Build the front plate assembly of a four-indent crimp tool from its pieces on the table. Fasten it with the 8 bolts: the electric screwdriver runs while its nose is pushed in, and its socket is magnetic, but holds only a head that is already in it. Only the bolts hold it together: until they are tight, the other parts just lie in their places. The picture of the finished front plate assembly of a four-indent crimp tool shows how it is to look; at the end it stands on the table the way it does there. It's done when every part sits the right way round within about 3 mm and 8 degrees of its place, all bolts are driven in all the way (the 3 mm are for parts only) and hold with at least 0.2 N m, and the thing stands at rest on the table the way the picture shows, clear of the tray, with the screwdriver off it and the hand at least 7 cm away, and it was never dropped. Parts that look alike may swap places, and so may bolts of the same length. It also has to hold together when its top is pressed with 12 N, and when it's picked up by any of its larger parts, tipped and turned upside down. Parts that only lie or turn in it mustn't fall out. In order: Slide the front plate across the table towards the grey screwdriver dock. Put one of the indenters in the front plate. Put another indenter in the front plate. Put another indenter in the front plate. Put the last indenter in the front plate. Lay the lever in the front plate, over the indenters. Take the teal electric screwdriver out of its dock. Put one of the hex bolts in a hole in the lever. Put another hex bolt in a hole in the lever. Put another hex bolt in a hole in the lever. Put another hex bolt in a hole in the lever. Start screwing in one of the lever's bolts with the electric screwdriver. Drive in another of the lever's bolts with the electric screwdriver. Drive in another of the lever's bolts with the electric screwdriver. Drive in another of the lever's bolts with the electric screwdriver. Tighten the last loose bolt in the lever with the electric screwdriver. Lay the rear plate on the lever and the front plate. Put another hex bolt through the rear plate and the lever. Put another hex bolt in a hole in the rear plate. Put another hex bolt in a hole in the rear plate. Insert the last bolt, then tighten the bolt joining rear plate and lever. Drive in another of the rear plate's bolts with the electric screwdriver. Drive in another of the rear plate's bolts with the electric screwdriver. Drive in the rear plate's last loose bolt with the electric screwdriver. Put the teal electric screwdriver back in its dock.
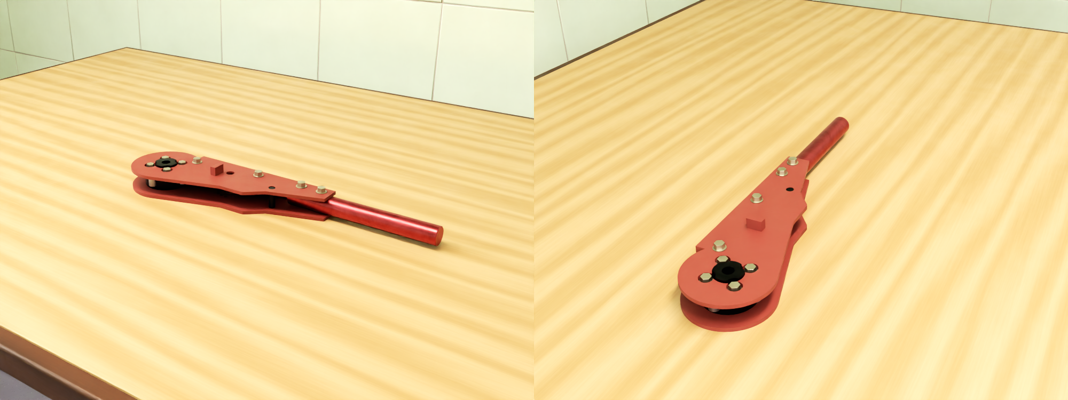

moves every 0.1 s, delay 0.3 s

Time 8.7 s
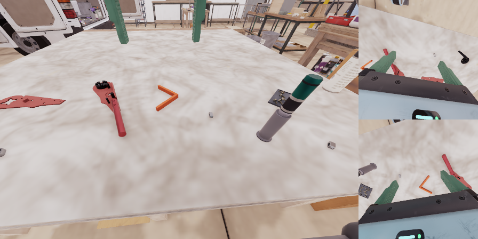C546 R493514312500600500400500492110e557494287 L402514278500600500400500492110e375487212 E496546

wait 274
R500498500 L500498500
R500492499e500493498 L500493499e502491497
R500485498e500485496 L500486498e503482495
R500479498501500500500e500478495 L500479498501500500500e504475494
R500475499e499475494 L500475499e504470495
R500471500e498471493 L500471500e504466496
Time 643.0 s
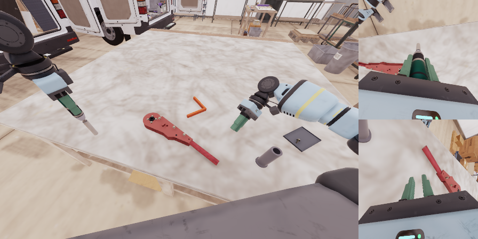C548 R565610330447573456429434475020e624561285 L414571323500600500421500561030e376525256 E490549

R552502499521471504500
R552502498521471504500
R553501498520471504500
R552499498519470503500
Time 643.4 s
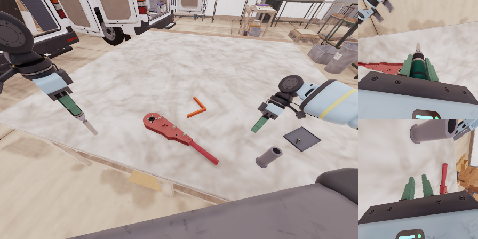C548 R588611330456582463454445430020e632557277 L414571323500600500421500561030e376525256 E490549

R551500498518469501500
R551501500518468501500
R552501500517468500500
R553502500515468499500
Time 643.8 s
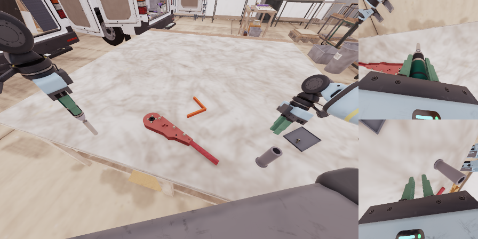C548 R613611329468591473499471404020e639552267 L414571323500600500421500561030e376525256 E490549

R551502499514468499500
R548502499513468498500
R537509499510475498500
R523519500506485498500
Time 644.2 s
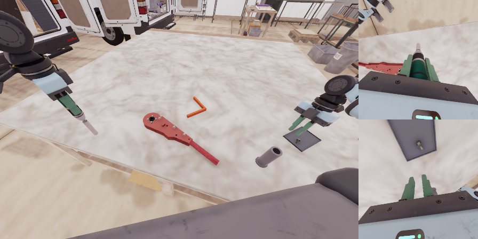C548 R636612328479596483544493411020e642550262 L414571323500600500421500561030e376525256 E490549

R511523500502494499500
R504522500
R501514500
R500506500
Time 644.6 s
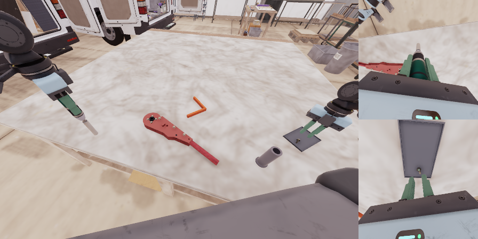C548 R647617328485598488565500424020e643550260 L414571323500600500421500561030e376525256 E490549

hold
hold
hold
hold
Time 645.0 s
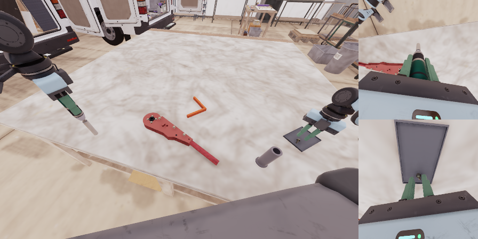C548 R648622328485598488565500424020e642551261 L414571323500600500421500561030e376525256 E490549

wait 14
R500503500501499500500e500496500
R500509499501498500500
R500512499
R500513499
R500508500
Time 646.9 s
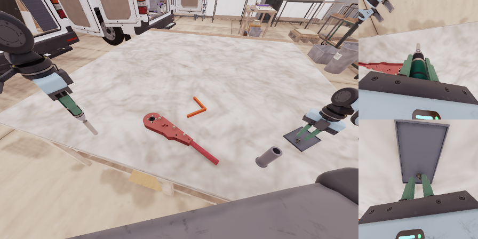C548 R647623328486598488566500425020e642551261 L414571323500600500421500561030e376525256 E490549

hold
hold
hold
hold
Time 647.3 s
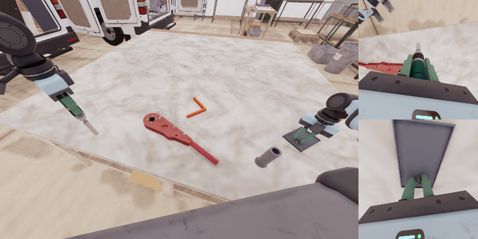C548 R647628328486598488567501425020e642553262 L414572323500600500421500561030e376525256 E490549

hold
R501500500500500500481
hold
hold
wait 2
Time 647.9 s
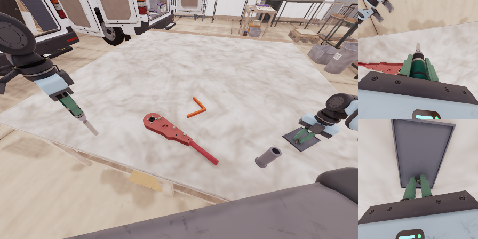C548 R648628328486598488567501425014e642553262 L414572323500600500421500561030e376525257 E490549

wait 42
R500499500
R500491500
R501480500
R497470500499501500500
R490466500498504500500
R477473499494514501500
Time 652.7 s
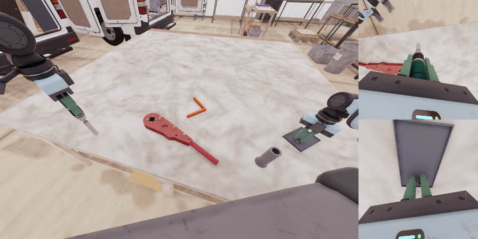C548 R648625328486598488567501425014e642552262 L414572323500600500421500561030e376525256 E490549

R464486498490526502500
R454494499487532503500
R451497499486532502500
R449498499484532501500
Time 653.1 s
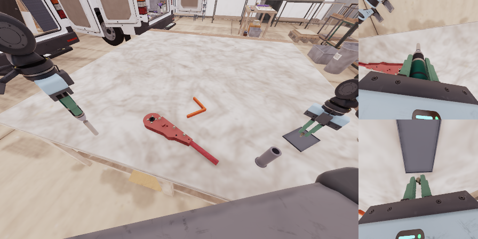C548 R638613328482597484549495413014e643549261 L414572323500600500421500561030e376525257 E490549

R448498498483532500500e494505513
R448498498483531499500
R449498500482531498500
R449499500481531498500
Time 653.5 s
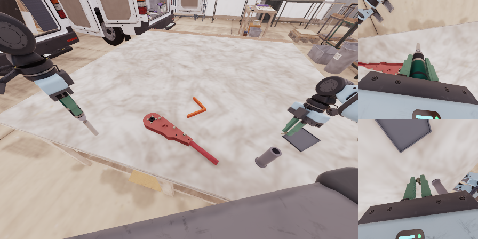C548 R619612328471592475510477403014e641552264 L414571323500600500421500561030e376525256 E490549

R450501499480530497500
R450500498480529496500
R449498498479528495500
R450497499478527495500e486507518
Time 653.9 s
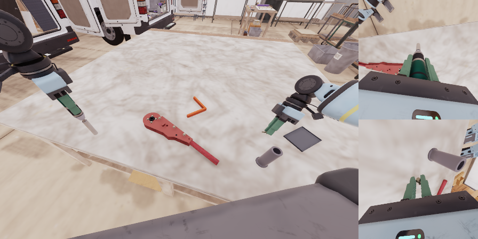C548 R594610327459584465462450422014e636555272 L414570322500600500421500561030e376525256 E490549

R451498499477526495500
R452498500476526494500
R452499500475525493500
R451499500475524492500
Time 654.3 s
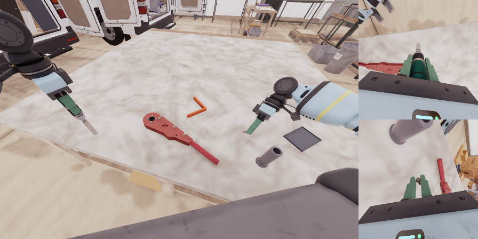C548 R575610327451577459437436457014e632558277 L414570322500600500421500561030e376525256 E490549

R450499499474523491500e479507519
R450499499473522491500
R450498500473521491500
R450499500473520490500
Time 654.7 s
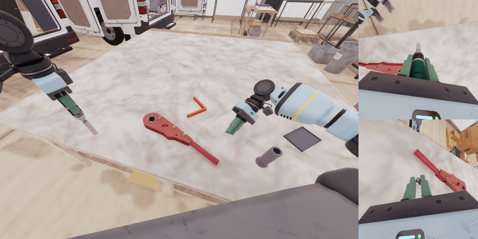C548 R554609326442565451423437508014e624562285 L414570322500600500421500561030e376525256 E490549

R450498500472518489500
R451497499472517489500e471506517
R452498498473516490500
R463502498478512492500
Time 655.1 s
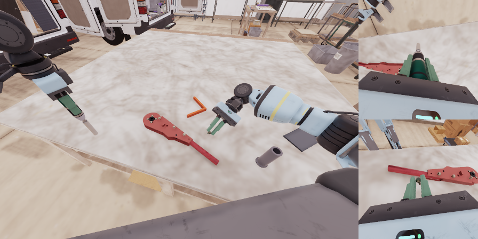C548 R532609326435553446424462553014e613566293 L414571322500600500421500561030e376525256 E490549

R476508499485508494500
R488513500492504497500
R496515499
R500511499
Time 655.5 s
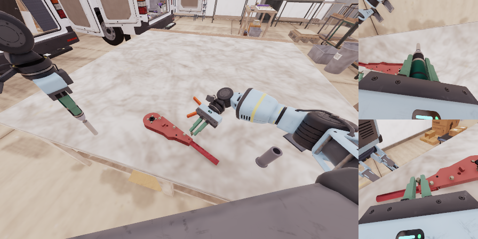C548 R514609326430541442434495575014e602569299 L414571323500600500421500561030e376525256 E490549

hold
hold
hold
hold
